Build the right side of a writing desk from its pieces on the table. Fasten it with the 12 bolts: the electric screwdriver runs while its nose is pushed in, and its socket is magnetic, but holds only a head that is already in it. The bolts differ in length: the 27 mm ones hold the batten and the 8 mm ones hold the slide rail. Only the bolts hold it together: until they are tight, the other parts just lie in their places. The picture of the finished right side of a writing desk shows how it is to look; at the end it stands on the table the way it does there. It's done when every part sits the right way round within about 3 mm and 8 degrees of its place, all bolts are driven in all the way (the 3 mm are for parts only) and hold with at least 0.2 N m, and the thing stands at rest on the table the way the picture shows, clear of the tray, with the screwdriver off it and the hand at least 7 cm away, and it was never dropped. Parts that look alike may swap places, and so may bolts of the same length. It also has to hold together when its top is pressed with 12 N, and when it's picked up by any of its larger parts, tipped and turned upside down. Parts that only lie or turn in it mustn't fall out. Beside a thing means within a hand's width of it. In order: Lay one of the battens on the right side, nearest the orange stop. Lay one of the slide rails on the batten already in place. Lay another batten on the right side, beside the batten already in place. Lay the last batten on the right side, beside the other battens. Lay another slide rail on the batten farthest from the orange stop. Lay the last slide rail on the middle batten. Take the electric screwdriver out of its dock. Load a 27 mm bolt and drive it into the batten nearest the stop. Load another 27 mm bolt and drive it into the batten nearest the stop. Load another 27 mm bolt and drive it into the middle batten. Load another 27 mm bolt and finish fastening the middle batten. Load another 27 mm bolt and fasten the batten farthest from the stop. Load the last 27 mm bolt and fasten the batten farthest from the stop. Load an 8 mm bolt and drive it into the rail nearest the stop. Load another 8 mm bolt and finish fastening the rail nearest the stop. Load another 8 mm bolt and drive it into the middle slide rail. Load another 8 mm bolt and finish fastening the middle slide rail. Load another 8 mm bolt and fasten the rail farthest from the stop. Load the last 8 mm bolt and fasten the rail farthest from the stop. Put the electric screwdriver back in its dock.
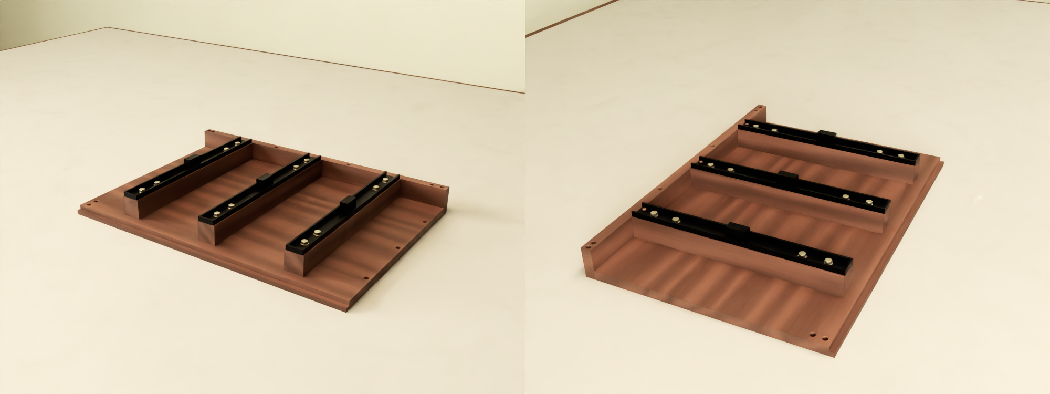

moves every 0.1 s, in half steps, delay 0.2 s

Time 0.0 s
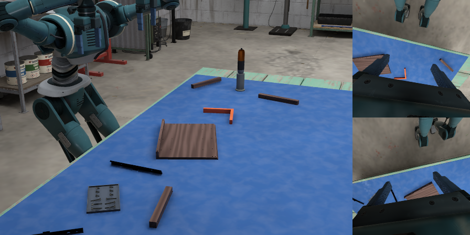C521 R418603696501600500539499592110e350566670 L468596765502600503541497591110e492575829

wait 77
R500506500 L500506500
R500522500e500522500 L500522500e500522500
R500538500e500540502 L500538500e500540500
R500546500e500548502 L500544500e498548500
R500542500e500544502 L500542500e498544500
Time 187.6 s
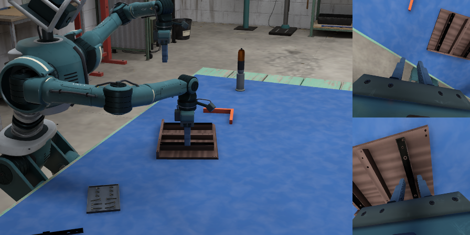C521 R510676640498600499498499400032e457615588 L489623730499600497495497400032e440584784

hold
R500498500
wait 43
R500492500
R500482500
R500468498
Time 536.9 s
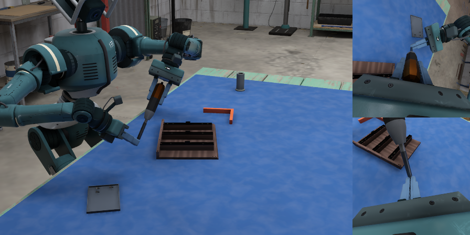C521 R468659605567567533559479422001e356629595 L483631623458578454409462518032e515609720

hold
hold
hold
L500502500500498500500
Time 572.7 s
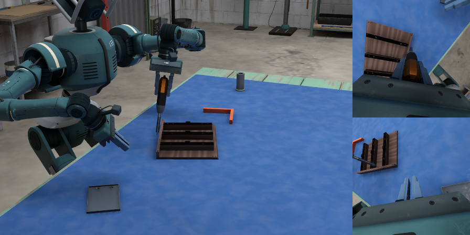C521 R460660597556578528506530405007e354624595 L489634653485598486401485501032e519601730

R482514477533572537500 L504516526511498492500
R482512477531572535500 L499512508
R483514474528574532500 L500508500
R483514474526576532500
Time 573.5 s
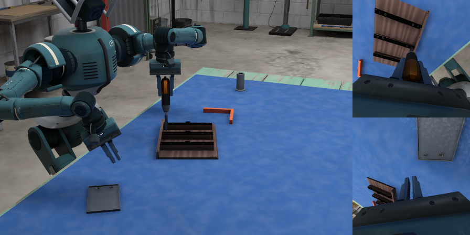C521 R451666587534592518410538479007e359622593 L491639665496600501400496497032e520599732

R482512477513580526500
R482512477508582525500
R482512477506582523500
R482512477504582522500
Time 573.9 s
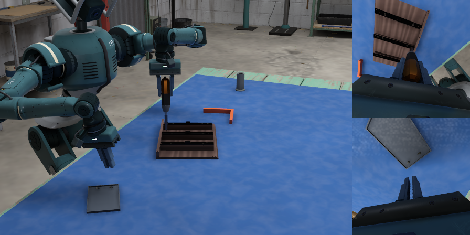C521 R447669582523597511410517541007e362622593 L491639665496600501400496497032e520599732

R480512477501584520500
R482512479499578518500
R487512482498566514500
R490514488500548510500
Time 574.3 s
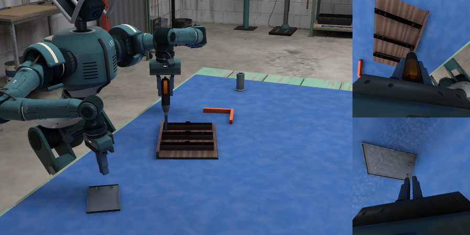C521 R443672577511599504451502587007e365622592 L491639665496600501400496497032e520599732

R493514493499528506500
R497512496499512504500
R500508500500504502500
R500506500
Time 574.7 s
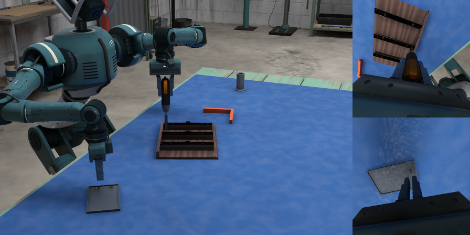C521 R441675575503600501486500599007e368623592 L491639665496600501400496497032e520599732

R500502500e498492498
Le498494500
hold
hold
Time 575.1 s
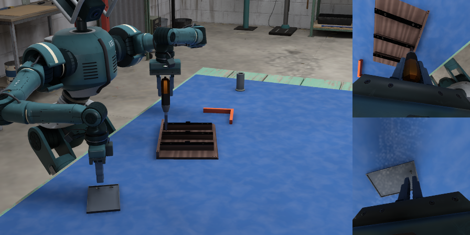C521 R441676575502600501488499599007e368623592 L491639665496600501400496497032e520600732

hold
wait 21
R500502500
R500508500 L498500500
R500516500 L498504500
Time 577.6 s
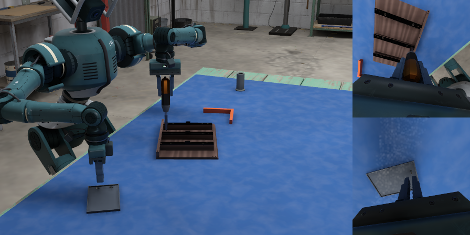C521 R441676575502600501488499599007e368622592 L491639665496600501400496497032e520599733

R500524502 L500508500
R498528502 L500508500
R500524502 L500506500
R500516500 L500504500
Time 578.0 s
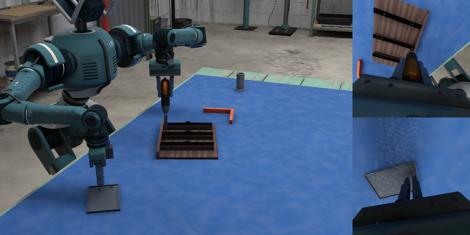C521 R441679575502600501488499599007e368623592 L491640665496600501400496497032e520599733

R500512500 L500502500
R500508500 L500500500
hold
R500504500
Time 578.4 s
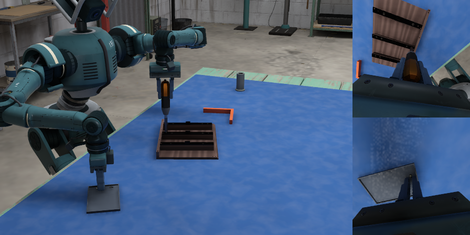C521 R441683575502600501488499599007e368624592 L491642665496600501400496497032e520600733

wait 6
R500504502
R500502502500500500492
hold
hold
L500498500
hold
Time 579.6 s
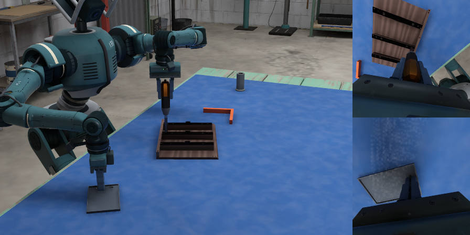C521 R441684575502600500488500599002e368624592 L491642665496600501400496497032e520600733

hold
R498502502
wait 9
R500500500
R500494500 L498498500
R500484500
R500474500 L496498503
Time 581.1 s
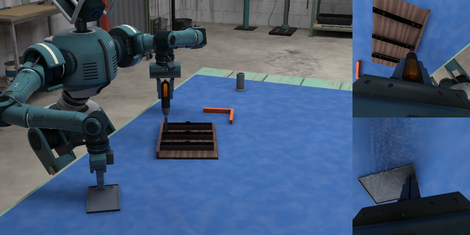C521 R441684575502600501488500599002e368624592 L491642665496600501400496497032e520600733

R500470500 L496500503
R500474500
R500480500 L498502500
R500490500
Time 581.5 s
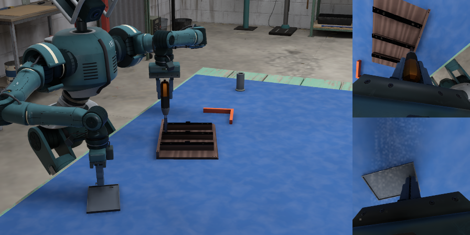C521 R441679575502600501488500599002e368623592 L491642666497600501400497497032e520600733

L498500500
L498500500
hold
hold
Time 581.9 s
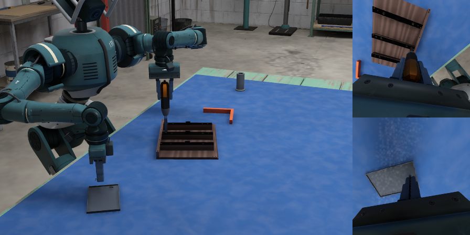C521 R441676575502600501488500599002e368622592 L491642666497600501400497497032e520600733

hold
hold
hold
hold
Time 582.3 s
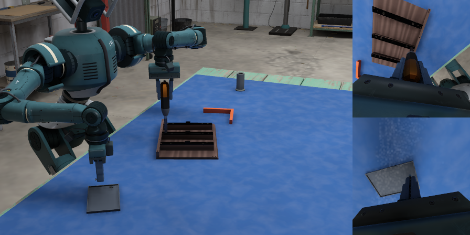C521 R441676575502600501488500599002e368622592 L491643666497600501400497497032e520600733

hold
hold
L500502500
hold
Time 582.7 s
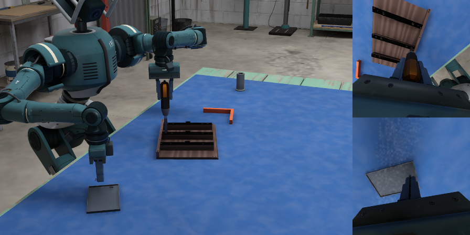C521 R441676575502600501488500599002e368622592 L491643666497600501400497497032e520600733

hold
hold
hold
hold
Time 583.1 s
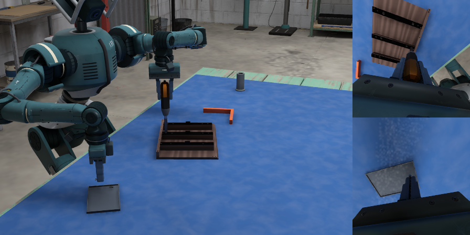C521 R441676575502600501488500599002e368622592 L491643665497600501400497497032e520600733

hold
L500500500
L504500497
L506500497
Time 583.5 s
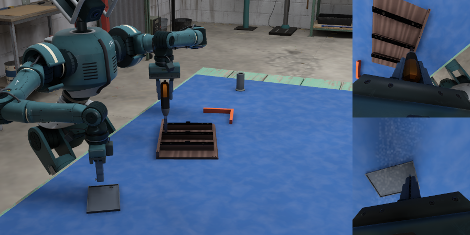C521 R441676575502600501488500599002e368622592 L491643665497600501400497497032e520600733

L498500498
L494498499500500500500
L498500502
L504500501
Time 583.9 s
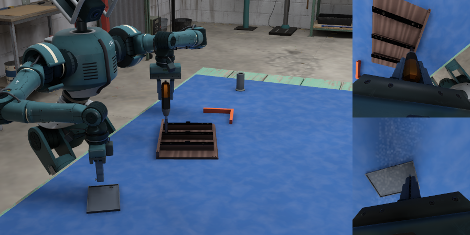C521 R441676575502600501488500599002e368622592 L491643665496600501400496497032e520601733

L500500498
L495500497
L496500501
L501500506
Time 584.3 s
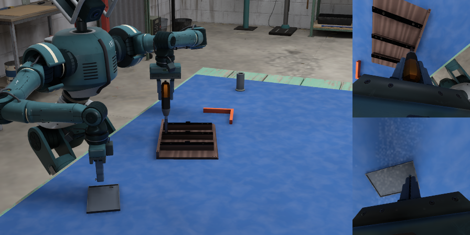C521 R441676575502600501488500599002e368622592 L491643665496600502400496497032e520601733

L501500504
L500502498
hold
hold
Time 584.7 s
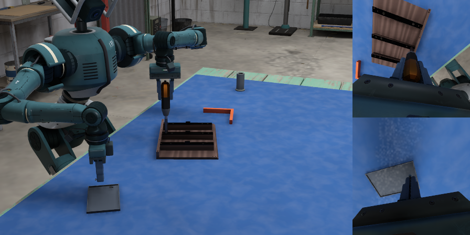C521 R441676575502600501488500599002e368622592 L491643666497600501400497497032e520601733

hold
hold
Le503522495
hold
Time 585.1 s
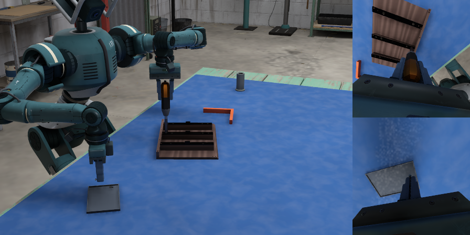C521 R441676575502600501488500599002e368622592 L491643665497600502400497497032e520601732

L500504500
L500506500
L500508500
hold
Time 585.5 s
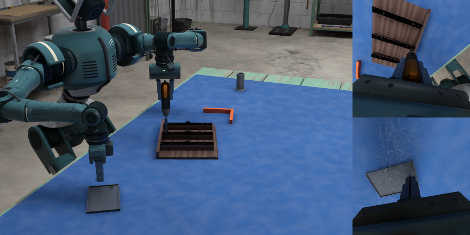C521 R441676575502600501488500599002e368621592 L491643665497600501400497497032e520603732

hold
L498506500
hold
hold
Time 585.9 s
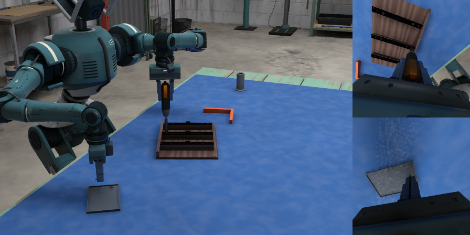C521 R441676575502600501488500599002e368621592 L491643665497600501400497497032e520603732

L500506500
hold
L500508500
hold
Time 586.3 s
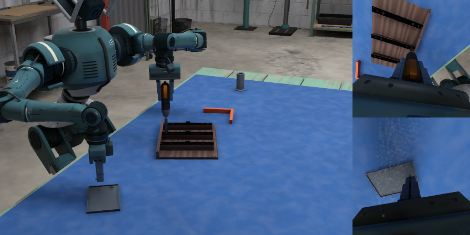C521 R441676575502600501488500599002e368621592 L491643665497600501400497497032e521604732

hold
hold
hold
hold
